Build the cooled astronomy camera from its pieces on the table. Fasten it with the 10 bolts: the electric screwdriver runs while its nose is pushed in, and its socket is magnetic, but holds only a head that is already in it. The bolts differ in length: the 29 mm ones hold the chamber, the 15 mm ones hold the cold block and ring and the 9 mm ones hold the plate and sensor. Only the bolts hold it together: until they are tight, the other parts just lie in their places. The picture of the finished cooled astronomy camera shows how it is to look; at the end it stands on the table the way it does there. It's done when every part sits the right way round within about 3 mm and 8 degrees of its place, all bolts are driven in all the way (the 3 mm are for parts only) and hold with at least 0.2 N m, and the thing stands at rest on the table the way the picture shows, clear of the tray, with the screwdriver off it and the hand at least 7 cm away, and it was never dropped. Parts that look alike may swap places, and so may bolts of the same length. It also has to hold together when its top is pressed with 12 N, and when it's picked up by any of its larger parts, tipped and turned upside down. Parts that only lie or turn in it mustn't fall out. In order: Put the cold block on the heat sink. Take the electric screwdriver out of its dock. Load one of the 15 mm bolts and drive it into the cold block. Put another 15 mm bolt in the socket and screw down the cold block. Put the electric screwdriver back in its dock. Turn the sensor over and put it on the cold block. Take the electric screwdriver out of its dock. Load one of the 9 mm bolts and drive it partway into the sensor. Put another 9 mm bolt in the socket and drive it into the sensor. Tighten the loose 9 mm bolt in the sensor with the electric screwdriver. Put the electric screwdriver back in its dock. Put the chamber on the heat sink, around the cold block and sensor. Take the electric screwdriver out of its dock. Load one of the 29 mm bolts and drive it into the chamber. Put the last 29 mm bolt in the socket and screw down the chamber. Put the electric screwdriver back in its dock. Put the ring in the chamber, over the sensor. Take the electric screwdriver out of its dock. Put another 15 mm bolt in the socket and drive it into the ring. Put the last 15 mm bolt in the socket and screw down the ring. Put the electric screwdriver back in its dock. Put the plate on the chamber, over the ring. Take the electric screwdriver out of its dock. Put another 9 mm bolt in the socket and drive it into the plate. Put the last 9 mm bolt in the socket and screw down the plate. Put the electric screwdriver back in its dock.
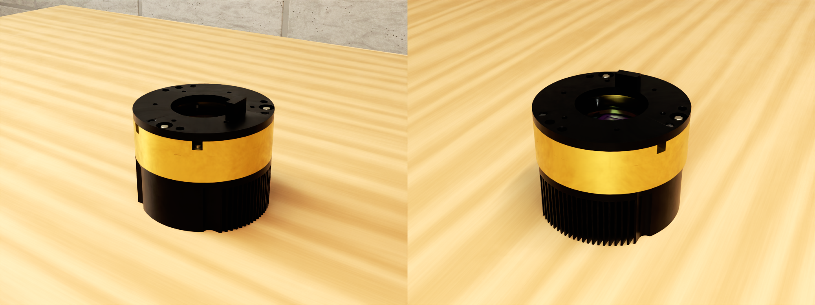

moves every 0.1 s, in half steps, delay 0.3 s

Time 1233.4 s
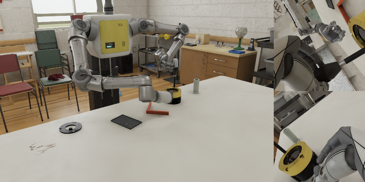C520 R538628565503542591599510492000t518539622i519562624m507547580r489543571e426591538 L559596608570513430571496570027t515471634i526427635m507427635r489428631e588549723

Lt499471490
L498500500t499471490
L498500500t499471490
Lt499471490
Lt499471490
L498502502t499471490
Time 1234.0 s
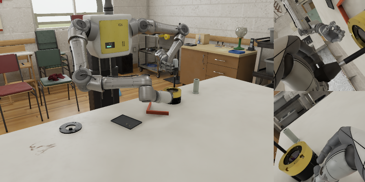C520 R538628565503542591599510492000t518539622i519562624m507547580r489543571e426591538 L559596608570513430571496570027t515471634i526427635m507427635r489428631e588549723

Lt499471490
Lt499471490
L496502499t499471490
Lt499471490
Lt499471490
Lt499471490
Lt499471490
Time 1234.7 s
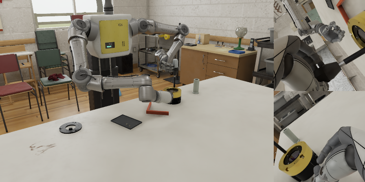C520 R538628565503542591599510492000t518539622i519562624m507547580r489543571e426591538 L559596608570512430571496570027t515471634i526427635m507427635r489428631e588549723

L498502502t499471490
Lt499471490
Lt499471490
L500502502t499471490
Lt499471490
Lt499471490
Lt499471490
Lt499471490
Lt499471490
